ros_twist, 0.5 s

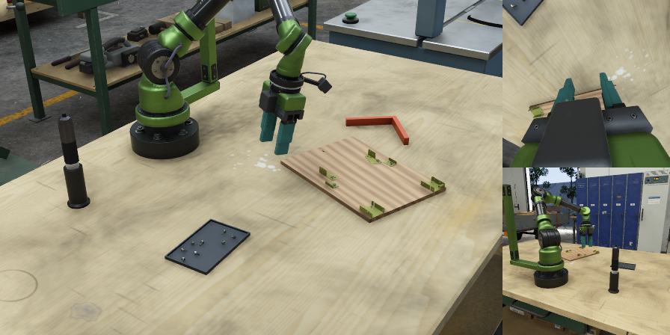R 350 -29 876, -14 -12 -98, -91 40 8, 50. Camera 1064 -1059 1503, -53 70 -48, 80 59 -2

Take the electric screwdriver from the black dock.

twist: {linear: {x: -0.155, y: -0.133, z: 0.012}, angular: {x: -0.20, y: 0.18, z: -0.58}}
gripper: {position: 0.050}
